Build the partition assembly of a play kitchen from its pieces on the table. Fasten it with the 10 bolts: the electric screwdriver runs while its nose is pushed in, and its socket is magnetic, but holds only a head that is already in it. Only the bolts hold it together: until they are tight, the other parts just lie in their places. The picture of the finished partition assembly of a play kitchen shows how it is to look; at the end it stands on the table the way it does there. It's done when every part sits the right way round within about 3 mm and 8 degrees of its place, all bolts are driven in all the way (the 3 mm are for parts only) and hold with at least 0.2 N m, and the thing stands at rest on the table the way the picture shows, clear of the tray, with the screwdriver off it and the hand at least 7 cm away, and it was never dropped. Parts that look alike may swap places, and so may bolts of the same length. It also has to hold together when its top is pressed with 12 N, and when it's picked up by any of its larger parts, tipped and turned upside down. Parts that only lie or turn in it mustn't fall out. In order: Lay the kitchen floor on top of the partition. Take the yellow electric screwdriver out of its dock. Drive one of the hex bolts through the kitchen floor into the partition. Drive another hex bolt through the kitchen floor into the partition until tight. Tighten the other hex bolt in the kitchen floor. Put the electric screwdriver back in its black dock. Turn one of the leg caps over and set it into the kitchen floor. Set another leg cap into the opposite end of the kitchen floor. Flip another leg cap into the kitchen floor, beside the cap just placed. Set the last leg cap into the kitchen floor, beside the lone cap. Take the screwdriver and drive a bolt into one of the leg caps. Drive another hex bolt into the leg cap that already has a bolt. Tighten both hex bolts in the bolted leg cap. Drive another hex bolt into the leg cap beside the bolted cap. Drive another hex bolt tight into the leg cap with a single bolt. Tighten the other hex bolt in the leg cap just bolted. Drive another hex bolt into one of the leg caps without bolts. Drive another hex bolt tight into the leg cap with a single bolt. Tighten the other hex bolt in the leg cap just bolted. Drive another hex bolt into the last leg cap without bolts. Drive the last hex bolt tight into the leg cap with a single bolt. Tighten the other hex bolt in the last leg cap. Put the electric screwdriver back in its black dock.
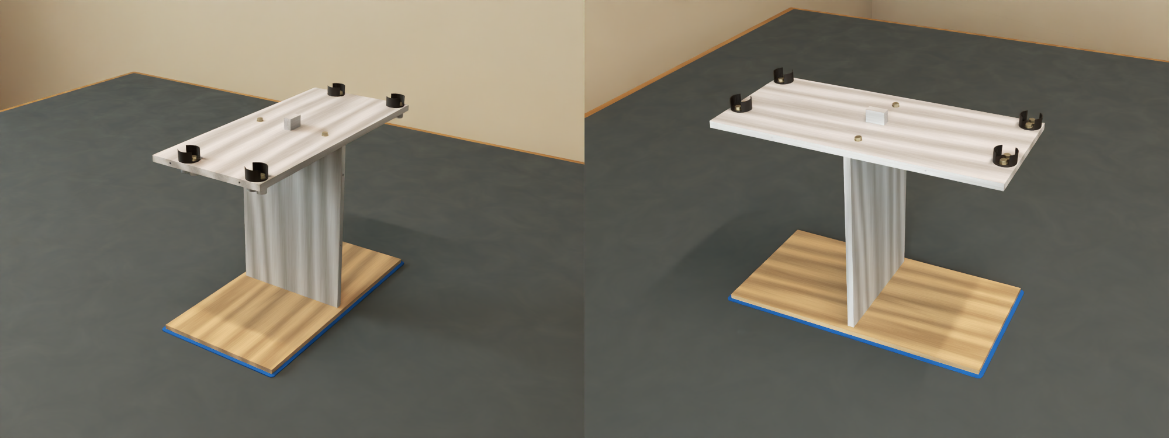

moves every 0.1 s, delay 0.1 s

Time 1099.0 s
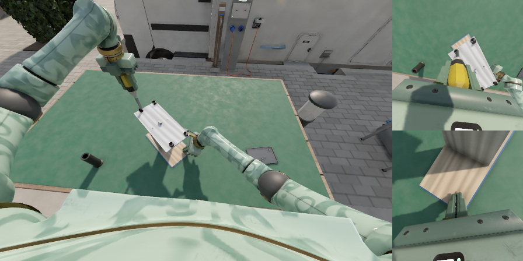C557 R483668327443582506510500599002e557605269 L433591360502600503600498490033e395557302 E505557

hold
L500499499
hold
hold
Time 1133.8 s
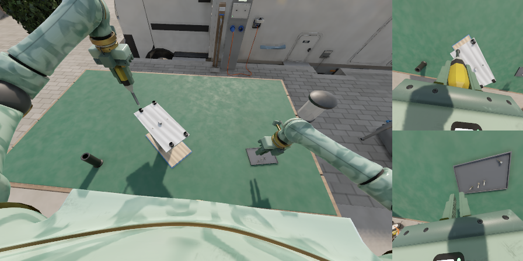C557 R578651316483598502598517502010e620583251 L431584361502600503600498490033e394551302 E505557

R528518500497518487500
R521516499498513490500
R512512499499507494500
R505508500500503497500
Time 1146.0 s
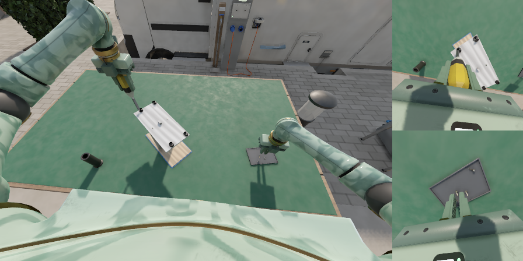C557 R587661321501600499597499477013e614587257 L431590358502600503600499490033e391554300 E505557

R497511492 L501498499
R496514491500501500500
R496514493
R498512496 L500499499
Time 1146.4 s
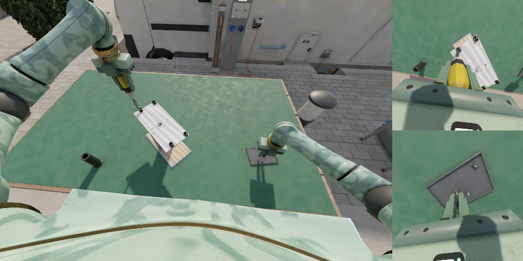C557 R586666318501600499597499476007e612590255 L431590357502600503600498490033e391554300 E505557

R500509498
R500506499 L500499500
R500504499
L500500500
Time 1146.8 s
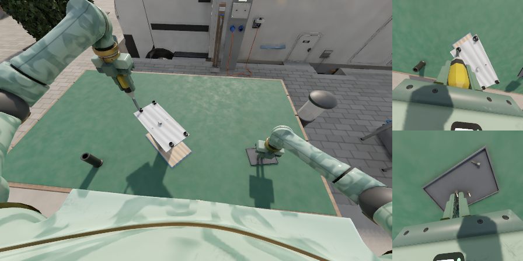C557 R585669318501600499597499476007e611591255 L431590357502600503600498490033e391554300 E505557

L501500499
hold
hold
L500501499
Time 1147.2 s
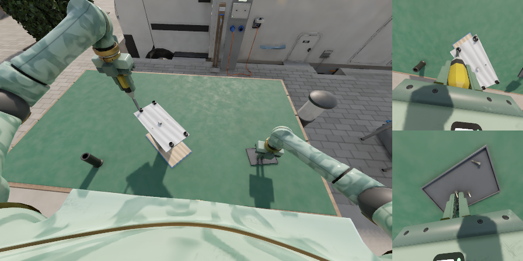C557 R585670318501600499597499476007e611591255 L431590357502600503600499490033e391554300 E505557

hold
L500502499
hold
L500502500
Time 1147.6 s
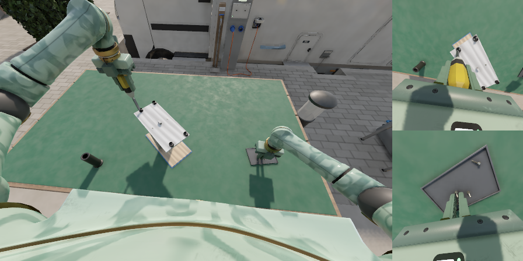C557 R585670318501600499597499476007e611591255 L431590357502600504600499490033e391554300 E505557

hold
hold
hold
hold
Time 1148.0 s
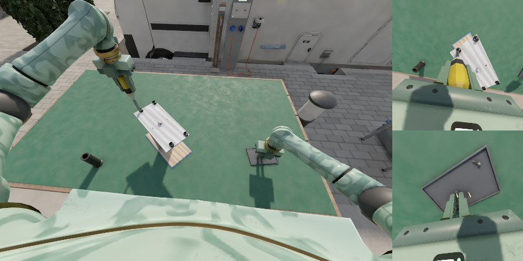C557 R585670318501600499597499476007e611591255 L431591357502600503600498490033e391555300 E505557

hold
hold
L500499499
hold
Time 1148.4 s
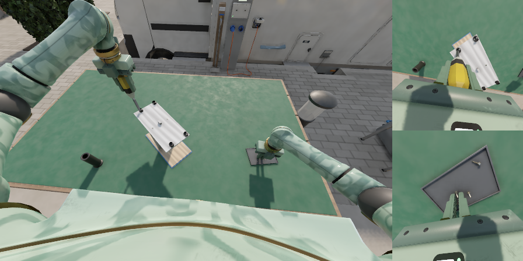C557 R585670318501600499597499476007e611591255 L431591357502600503600498490033e391555300 E505557

hold
hold
hold
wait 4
R500500500
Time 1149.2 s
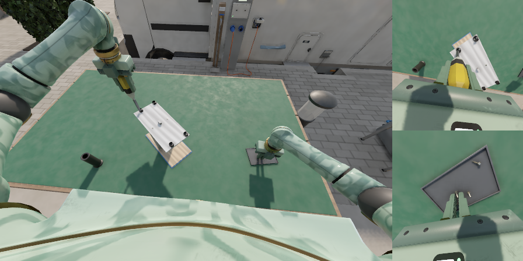C557 R585670318501600499597499476007e611591255 L431591357502600503600498490033e391555300 E505557

R500501500 L500498500
R500501500501501500503 L500499501
R500500499500501500503 L500500501
R500500499500500500490 L500500500
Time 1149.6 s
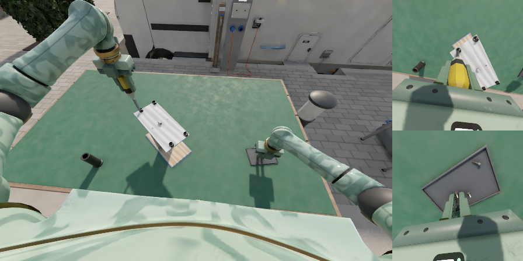C557 R585670318501600499597499475010e611591255 L431591358502600503600498490033e392555300 E505557

L500500500
hold
L500499500
L500499499
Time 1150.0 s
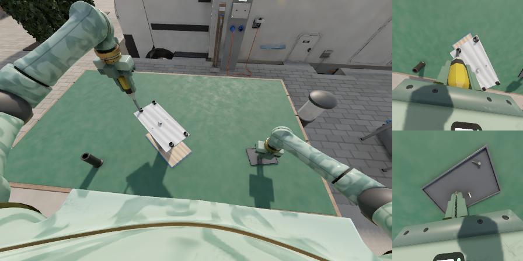C557 R585670318501600499597499475002e611591255 L431592358502600503600498490033e392555300 E505557

hold
hold
L499499499
hold
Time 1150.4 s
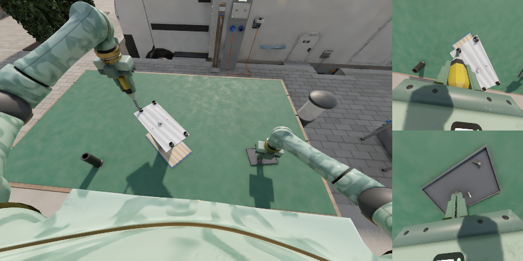C557 R585670318501600499597499475002e611591255 L431592358502600503600498490033e392555300 E505557

L500499500
hold
hold
L500500499
hold
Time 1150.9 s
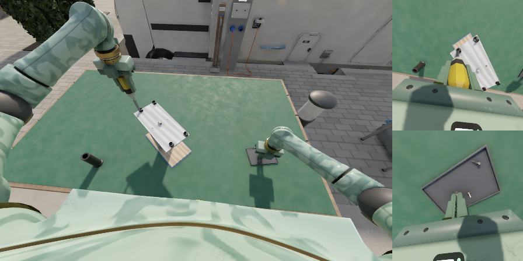C557 R585670318501600499597499475002e611591255 L431592358502600503600498490033e392555300 E505557

hold
hold
hold
hold
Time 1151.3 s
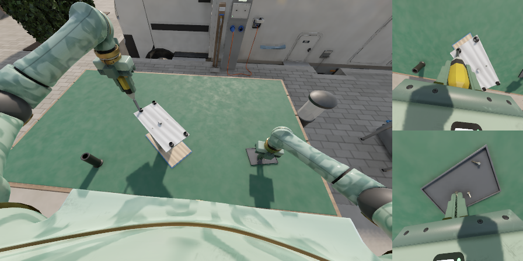C557 R585670318501600499597499475002e611591255 L431592358502600503600498490033e391555300 E505557

hold
hold
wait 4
R500498500
R499495500 L500499499
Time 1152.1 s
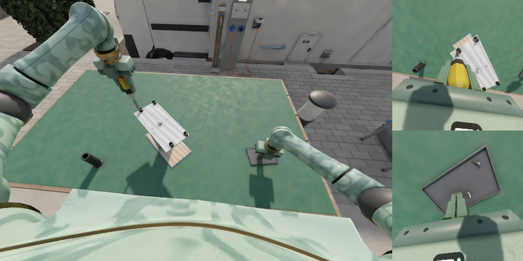C557 R585670318501600499597499475002e611591255 L431592358502600503600498490033e391555300 E505557

R495491500500498501500
R490488501500495501500 L500498499
R480488502501490503500 L501498500
R470490503501485505500 L501499500
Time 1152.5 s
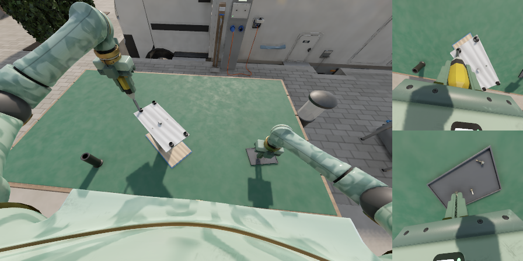C557 R581666318499600500599501483002e612590256 L431592358502600503600499490033e391555300 E505557

R459493503502480507500 L500499499
R451495503503477509500
R449497504504476509500 L499499499
R449498505504475509500 L499499499
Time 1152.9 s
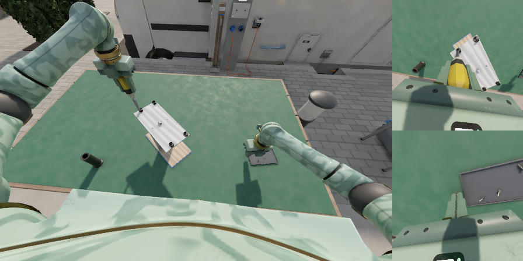C557 R562664320488599502598512515002e607593259 L431592358502600504600498490033e391555299 E505557

R449500505505475509500 L499499500
R448501504506475509500 L500500500
R448501505508476508500
R448500505509476508500 L501500499
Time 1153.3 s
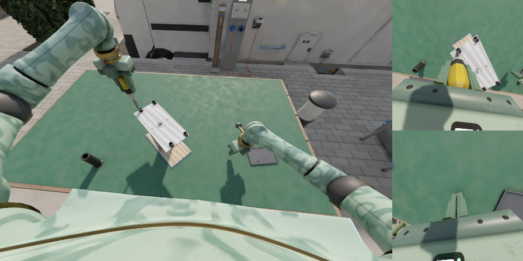C557 R540664323475597503584521550002e597597264 L431592358502600503600498490033e391555300 E505557

R448500504509476509500
R450499504509476509500
R450498505510477508500
R449497505512477508500
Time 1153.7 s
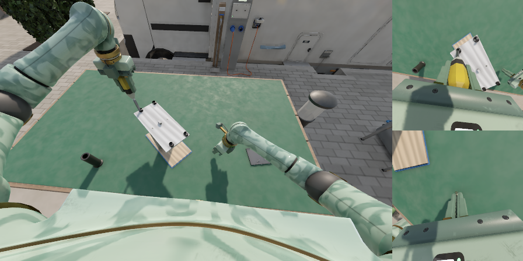C557 R518664324462592504559521578002e586600268 L431592358502600503600499490033e391555300 E505557

R448497505513477508500
R448497504513478508500
R449498504513479508500
R453500505512481507500
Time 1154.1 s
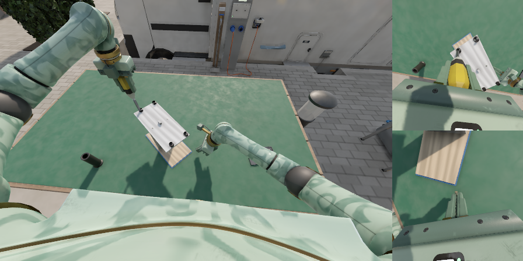C557 R496663326450586506528510595002e573602272 L431592358502600503600499490033e391555300 E505557

R462503504510485505500
R472505502508490504500
R484505501505494503500
R494504500502498501500 L501500499
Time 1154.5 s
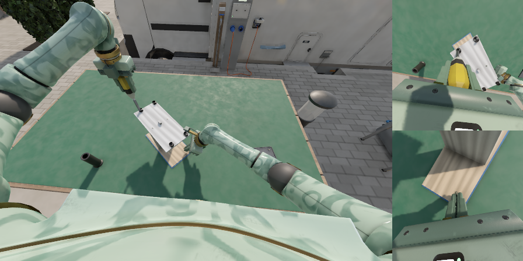C557 R484665328444583506512501599002e565602274 L431592358502600503600499490033e392555300 E505557

R499504500
R499506499
R498506500
R499504500
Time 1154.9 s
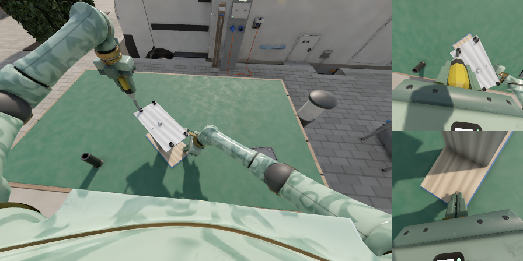C557 R483667328444582506511500599002e562602274 L431592358501600504600499490033e391555300 E505557

R500502500
R500502499
hold
hold
hold
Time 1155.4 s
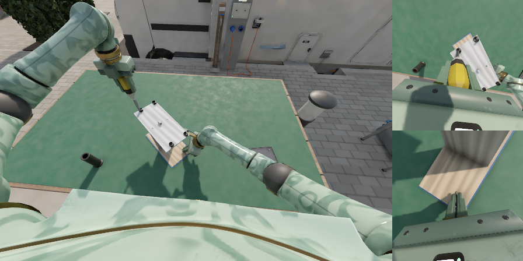C557 R482668328443582506511500599002e561602274 L431592358501600504600499490033e391555300 E505557

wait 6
L500501499
L500502499
L500503499
L501504499
hold
L500503499
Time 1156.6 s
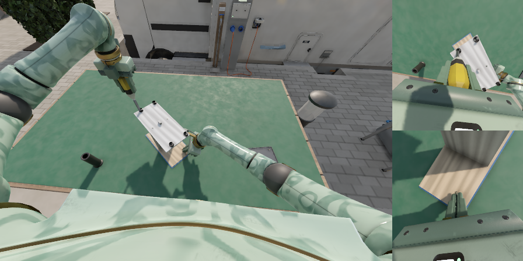C557 R482668328443582507511500599002e561602274 L431592358501600504600499490033e391556300 E505557

hold
hold
hold
hold
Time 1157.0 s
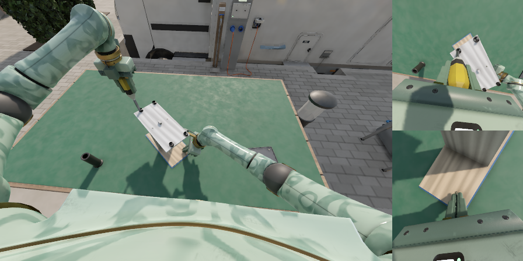C557 R482668328443582507511500599002e561602274 L431592358501600504600499490033e391556300 E505557

hold
L499503499
hold
hold
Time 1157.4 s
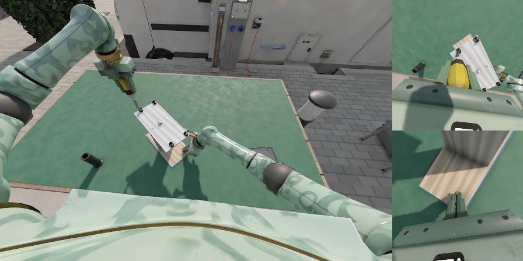C557 R482668328443582507511500599002e561602274 L431593358502600504600499490033e391556299 E505557

hold
hold
L500503499
hold
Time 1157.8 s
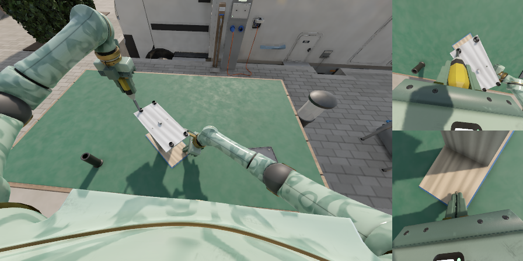C557 R482668328443582506511500599002e561602274 L431593358502600504600499490033e391556299 E505557

hold
hold
L500502500
hold
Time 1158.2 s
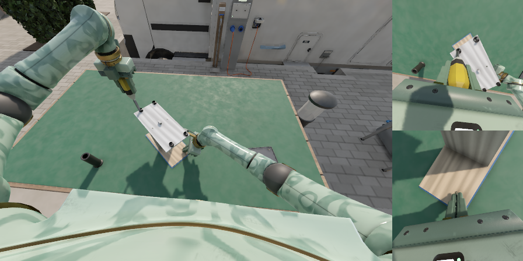C557 R482668328443582506511500599002e561602274 L431593358502600504600499490033e391556299 E505557

hold
hold
hold
hold
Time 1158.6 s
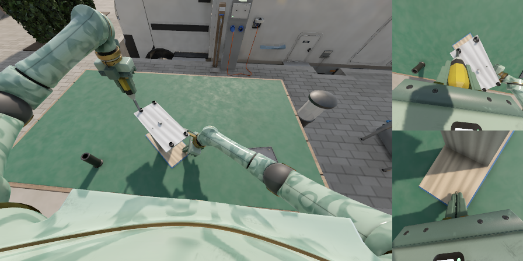C557 R482668328443582506511500599002e561602274 L431593358502600504600499491033e391556300 E505557

hold
hold
hold
hold
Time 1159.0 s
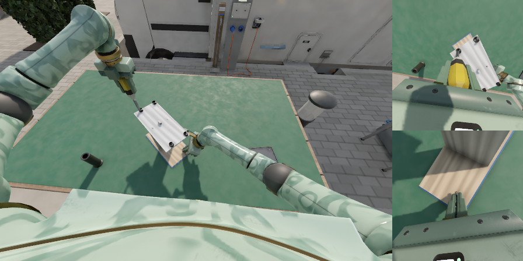C557 R482668328443582506511500599002e561602274 L431593358502600504600499491033e391556299 E505557

hold
hold
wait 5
L500501499
hold
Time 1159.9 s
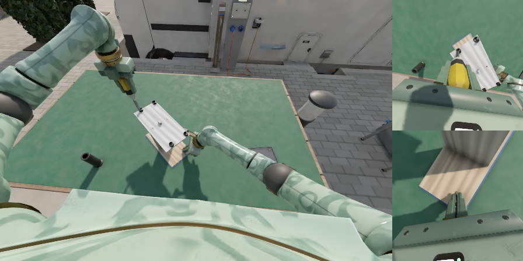C557 R482668328443582506511500599002e561602274 L431593358502600504600499490033e391556299 E505557

hold
L500503499
hold
hold
L499503500
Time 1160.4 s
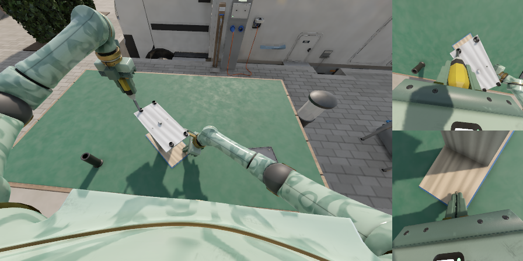C557 R482668328443582506511500599002e561602274 L431593358502600504600499490033e391556299 E505557

hold
hold
hold
hold
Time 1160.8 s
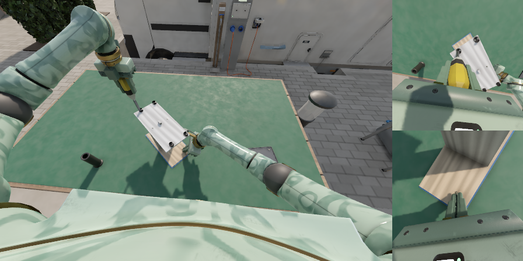C557 R482668328443582506511500599002e561602274 L431593358502600504600498491033e391556299 E505557

hold
hold
L499503499
hold
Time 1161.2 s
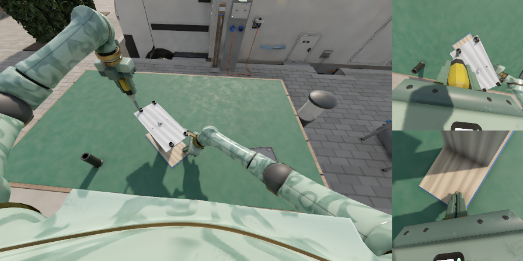C557 R482668328443582506511500599002e561602274 L431593358502600504600498491033e391556299 E505557

hold
hold
hold
hold
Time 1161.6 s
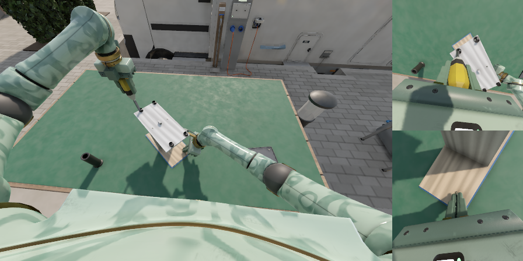C557 R482668328443582506511500599002e561602274 L431593358502600504600498490033e391556299 E505557

L500503500
hold
hold
L499502499
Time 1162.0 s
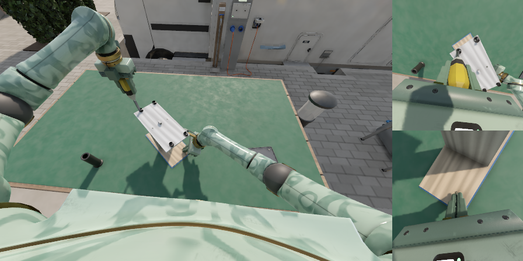C557 R482668328443582506511500599002e561602274 L431594358502600504600498491033e391556299 E505557

hold
hold
L500503500
hold
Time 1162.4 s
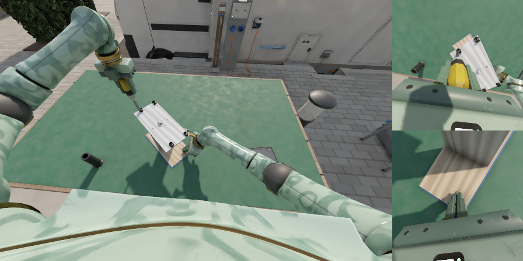C557 R482668328443582506511500599002e561602274 L431593358502600504600498491033e391556299 E505557

hold
hold
L499503499
hold
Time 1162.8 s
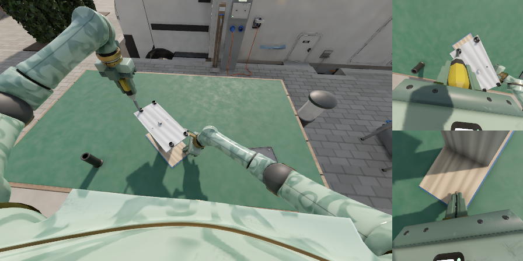C557 R482668328443582506511500599002e561602274 L431594358502600504600498491033e391556299 E505557

hold
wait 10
L500501500
L500497499
L500493499
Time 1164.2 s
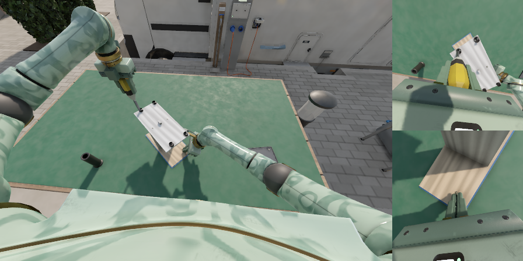C557 R482668328443582506511500599002e561602274 L431593358502600504600499491033e391556299 E505557

L500493499
L500492499
L502495500
L503497503
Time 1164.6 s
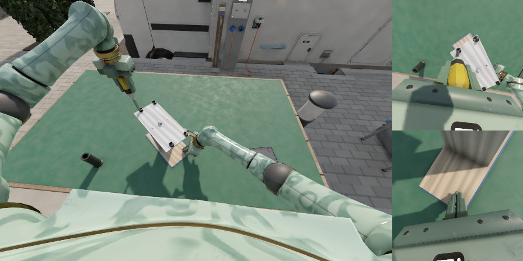C557 R482668328443582506511500599002e561602274 L431591358502600503600498490033e391555300 E505557

L504498505
L504499504
L502500502
L500501501
